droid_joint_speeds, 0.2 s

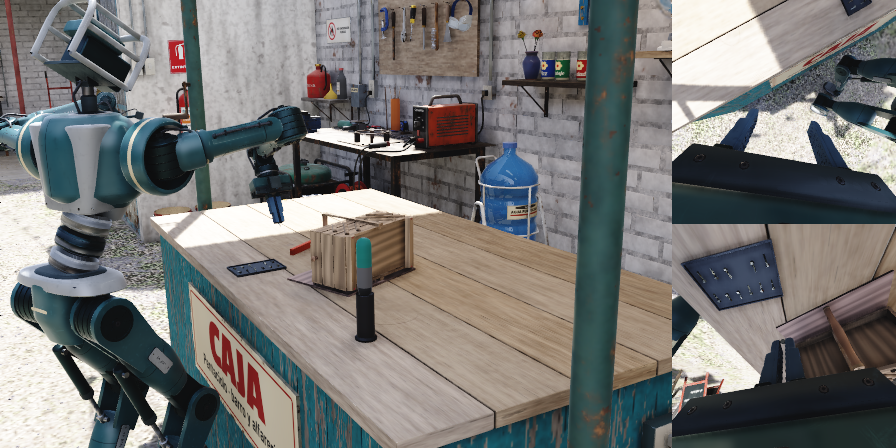R joints 102 32 -115 94 -83 98 -4, 440 -229 147, -21 -41 -89, 90 -44 0, 6. L joints 105 81 -89 113 -69 88 -36, 391 324 274, 12 -32 -94, -94 -34 0, 69. Torso joints 361. Base. Camera -1024 -1475 599, 79 56 -24, 57 -82 -3

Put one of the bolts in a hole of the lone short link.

[0.32, 0.68, 0.20, 0.18, 0.07, -0.03, -0.31, 1.00, 0.01, 0.01, 0.00, 0.01, 0.00, 0.00, 0.00, 0.37, -0.001, 0.000, 0.000, 0.00]
